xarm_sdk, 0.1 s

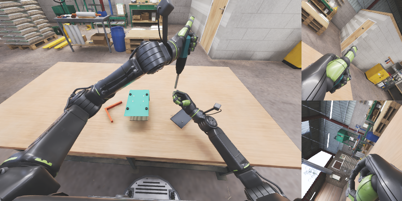R 498 -93 989, 9 95 31, 100 -8 -4, 0, tips 18 39 106, 20 51 107, 6 44 67, -10 41 59, -21 40 54. L 505 -165 1244, 17 -98 -6, -99 -17 1, 0, tips 65 -96 79, 22 -37 71, 5 -35 73, -11 -34 73, -29 -48 79. Base. Head 2 47. Camera 103 1 1368, 68 2 -73, 3 -100 0
right.set_servo_cartesian([497.6, -93.1, 989.4, -7.2, -71.6, -88.1])
right.set_gripper_position(0)
right.move_thumb(18.0, 38.7, 105.8)
right.move_index(19.5, 50.7, 107.3)
right.move_middle(6.4, 44.4, 66.6)
right.move_ring(-9.6, 41.2, 59.3)
right.move_little(-21.4, 40.2, 53.7)
left.set_servo_cartesian([504.6, -165.2, 1244.5, 168.6, -86.6, -68.7])
left.set_gripper_position(0)
left.move_thumb(65.0, -95.7, 79.5)
left.move_index(21.7, -36.7, 71.0)
left.move_middle(4.8, -35.0, 72.7)
left.move_ring(-11.1, -34.2, 72.7)
left.move_little(-28.7, -48.4, 78.9)
base.move(0.0, 0.0, 0.0)
head.move(2.0, 46.9)

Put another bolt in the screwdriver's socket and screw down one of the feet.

right.set_servo_cartesian([497.8, -93.3, 990.2, -6.8, -71.4, -89.6])
right.set_gripper_position(3)
right.move_thumb(17.7, 40.7, 104.6)
right.move_index(20.2, 48.1, 105.5)
right.move_middle(6.3, 44.4, 66.3)
right.move_ring(-9.7, 41.2, 59.3)
right.move_little(-21.2, 40.7, 53.2)
left.set_servo_cartesian([505.1, -166.4, 1229.1, 177.9, -86.2, -77.0])
left.move_thumb(64.7, -95.9, 79.4)
left.move_index(21.7, -39.1, 64.5)
left.move_middle(5.0, -38.4, 65.3)
left.move_ring(-11.1, -36.1, 67.5)
left.move_little(-28.7, -48.0, 77.3)
base.move(0.0, 0.1, 0.0)
head.move(2.0, 47.0)
